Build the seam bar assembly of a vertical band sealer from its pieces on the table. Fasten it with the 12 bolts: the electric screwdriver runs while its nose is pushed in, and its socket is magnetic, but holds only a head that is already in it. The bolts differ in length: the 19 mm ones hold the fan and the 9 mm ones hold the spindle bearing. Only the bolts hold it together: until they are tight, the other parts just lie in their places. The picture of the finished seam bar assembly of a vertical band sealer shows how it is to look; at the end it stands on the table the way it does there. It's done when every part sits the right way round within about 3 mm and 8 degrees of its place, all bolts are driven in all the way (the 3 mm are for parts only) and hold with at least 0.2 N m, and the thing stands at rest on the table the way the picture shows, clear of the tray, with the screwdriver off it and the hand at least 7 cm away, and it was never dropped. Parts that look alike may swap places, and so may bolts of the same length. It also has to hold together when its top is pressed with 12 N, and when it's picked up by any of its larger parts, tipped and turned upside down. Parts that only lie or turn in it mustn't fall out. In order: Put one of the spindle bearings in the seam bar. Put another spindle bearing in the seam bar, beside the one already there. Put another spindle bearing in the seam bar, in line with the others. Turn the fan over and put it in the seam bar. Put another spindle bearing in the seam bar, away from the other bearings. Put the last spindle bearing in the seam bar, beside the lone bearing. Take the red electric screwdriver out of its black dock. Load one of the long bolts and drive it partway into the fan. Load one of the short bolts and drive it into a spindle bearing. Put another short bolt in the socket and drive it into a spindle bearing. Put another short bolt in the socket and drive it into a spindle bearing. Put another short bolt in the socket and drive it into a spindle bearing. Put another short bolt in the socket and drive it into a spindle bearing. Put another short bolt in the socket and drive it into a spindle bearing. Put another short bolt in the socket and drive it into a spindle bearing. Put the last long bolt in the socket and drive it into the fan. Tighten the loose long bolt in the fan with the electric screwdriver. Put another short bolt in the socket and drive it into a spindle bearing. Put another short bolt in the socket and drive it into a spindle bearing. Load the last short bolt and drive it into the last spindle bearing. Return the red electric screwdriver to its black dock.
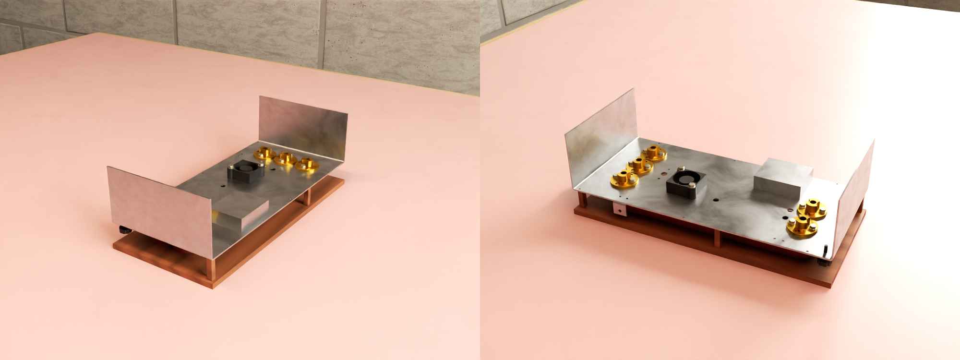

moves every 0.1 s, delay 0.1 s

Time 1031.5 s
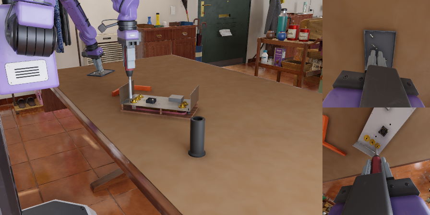C521 R470560509499600500545501411028e431454455 L408597659515595526587499451008e377478598

R500499500
hold
hold
hold
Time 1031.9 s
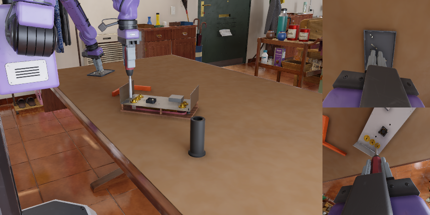C521 R470560509499600500545500411028e431454455 L408597659515595526587499451008e378478598

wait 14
L500501499
L500503498
L500505498
L500506499
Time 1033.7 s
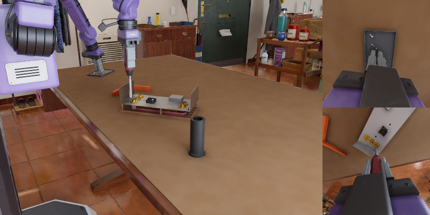C521 R470560509499600500545500411028e431454455 L408598659515595526587499451008e378479599

L500506499
L500506500
L500505500
L500504500
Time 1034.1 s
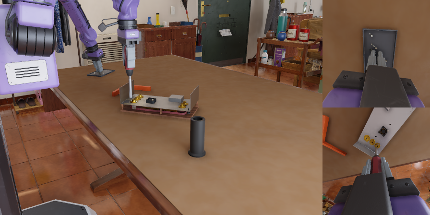C521 R470560509499600500545500411028e431454455 L408600659515595526587499451008e378480599

L500503500500501500500
L500503500
L500500500500500500500
hold
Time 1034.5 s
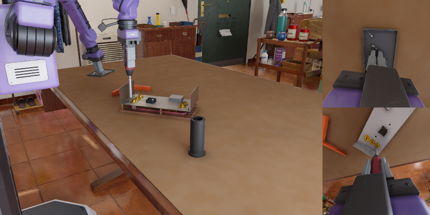C521 R470560509499600500545501411028e431454455 L409600659516595526587499450008e378480600

hold
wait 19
L500499500
L500500500500497500500
L499500500500494500500
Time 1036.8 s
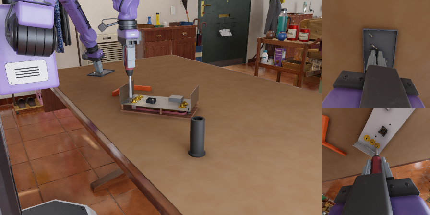C521 R470560509499600500545500411028e431454455 L409600659515595526587499451008e379480599

L499500500500494500500
hold
hold
hold
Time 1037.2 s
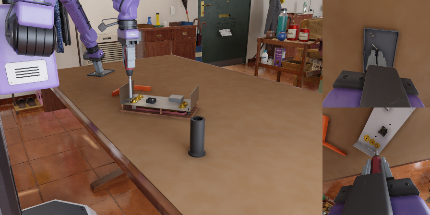C521 R470560509499600500545500411028e431454455 L408600659514595527590499456008e380480599

L500500500
L500500500500500500503
L500500500500500500503
L500500500500500500496
hold
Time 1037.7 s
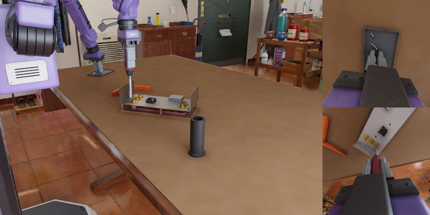C521 R470560509499600500545500411028e431454455 L408600659514595527590499456010e380480599

hold
hold
L500500500500500499495
hold
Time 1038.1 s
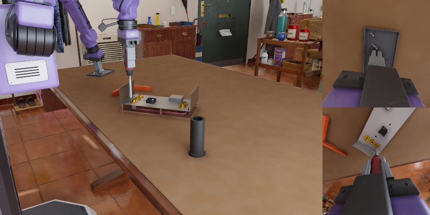C521 R470560509499600500545500411028e431454455 L408600659514595527590499456002e380480599

hold
L500500500500500500500
hold
hold
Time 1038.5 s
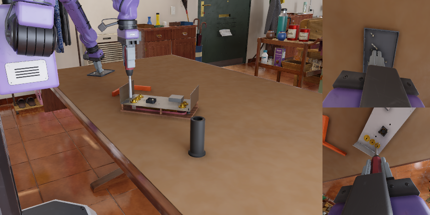C521 R470560509499600500545500411028e431454455 L408600659514595527590499456002e380480599

hold
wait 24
R501498502 L499499500
R504495505500501500500 L499498500
R510491511500502500500 L500495500
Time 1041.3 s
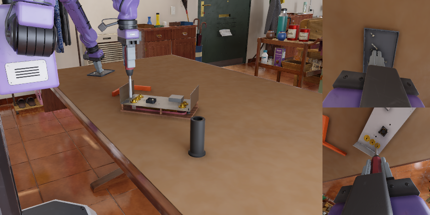C521 R471560509499600500545500410028e431455455 L408600659514595527590499456002e380480599

R518486517500504500500 L500491500
R526482525500505500500 L503488498499499501500
R531478532500506500500 L508486495498499501500
R535475537500507500500 L517487488495497502500
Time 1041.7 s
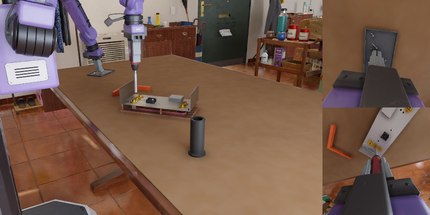C521 R478555516498600500540500408028e435457459 L409597658514596526590499456002e380478597

R538473539500507499500 L527489480492495504500
R537475537500507499500 L537491472489493505500
R534478534501506499500e525517518 L545494466486492506500
R529484527501505500500 L550496461484491506500
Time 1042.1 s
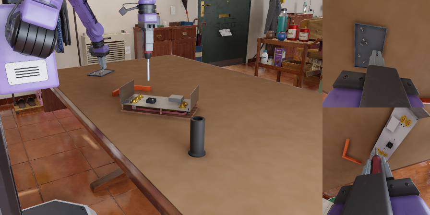C521 R489547529499600499533500405028e441462467 L420593651508598517593499463002e389477591

R522490521501504500500e522514509 L552497457482490506500
R515496513 L552496454482490506500
R508500507500502499500 L551495451481489505500
L550495449481490505500
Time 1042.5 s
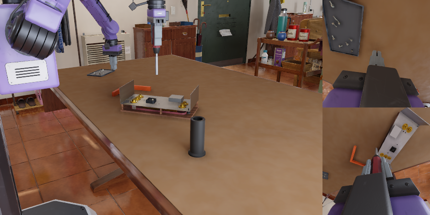C521 R496545534499600500529500404028e447466470 L437592636500600497596499474002e400481587

L548495448481489504500
L547496447481490503500
L547496445481489503500
L546495444481489502500
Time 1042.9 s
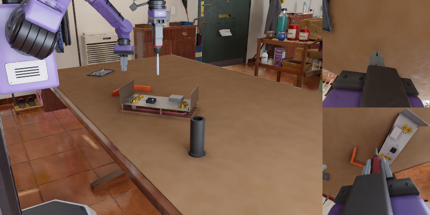C521 R496545534499600500529500404028e447466471 L452591619497597476599500485002e406487586

L543494443481489501500
L540494442481490501500
L537494440481490500500
L536494439481489500500
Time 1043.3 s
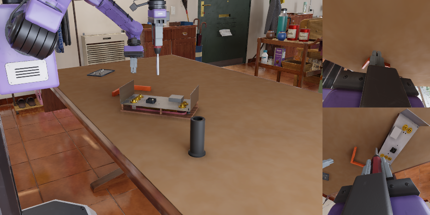C521 R496545534499600500529500404028e447466471 L466589600499590456600500497002e410492585

L535494438481489499500
L534493438481489498500
L533493437481489498500
L532492437481489497500
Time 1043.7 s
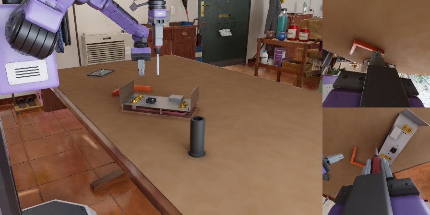C521 R496545534499600500529500404028e447466471 L477587580506579439600500509002e412495585

L530491436481489497500e506507496
L527490436481489496500
L524490436482489496500
L521491440484490496500
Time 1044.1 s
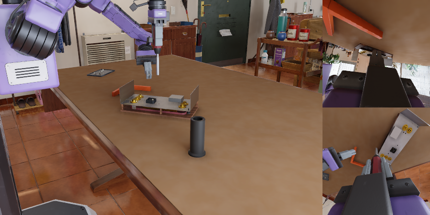C521 R496545534499600500529500404028e447466471 L487584559516564425598500521002e414497583

L519493447486492496500
L516495458490494497500
L512496469494496498500
L508498480
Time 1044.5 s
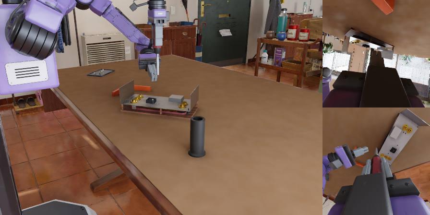C521 R496545534499600500529500404028e447466471 L492582544524553419596500528002e415499582

L504499487
hold
L501500497
hold
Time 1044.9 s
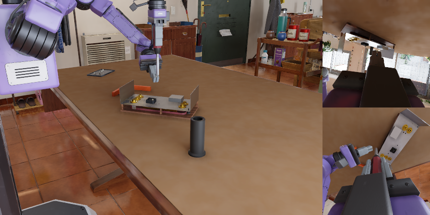C521 R496545534499600500529500404028e447466471 L493581540524553419596500529002e416499581

hold
hold
hold
hold
hold
hold
hold
hold
hold
hold
hold
hold
R500499500
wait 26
R499499501
R498500504
R497500508
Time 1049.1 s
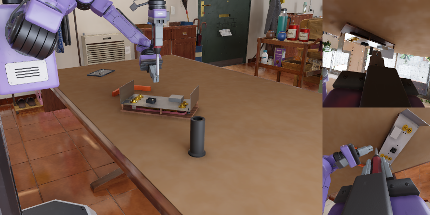C521 R496545535499600500529500404028e447466471 L494582540525553419596500529002e416499581

R496501511
R496501512
R497502510
R498503507
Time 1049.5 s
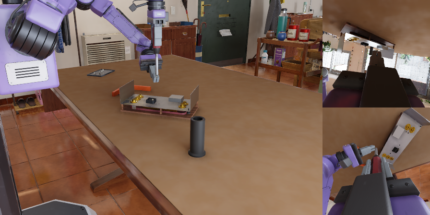C521 R495546538499600500528500404028e447468473 L494582540525553419596500529002e416499581

R498504503 L499499500
R499504501
R499503500
L500499500
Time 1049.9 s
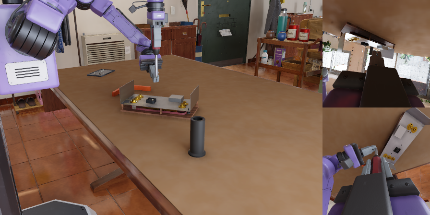C521 R494547539499600500529500404028e448468474 L494581540525553419596500529002e416499581

hold
hold
L500499500499500500500
hold
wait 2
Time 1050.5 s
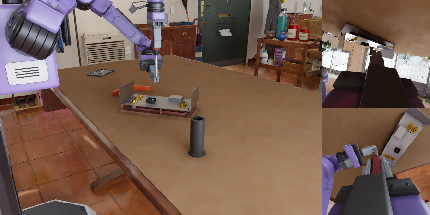C521 R494547539499600500529500404028e447468474 L494581541524552418596500529002e416499581

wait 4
R500500500500498500500
R500500499500494500500
R500500499500488500500
R500500499500483500500
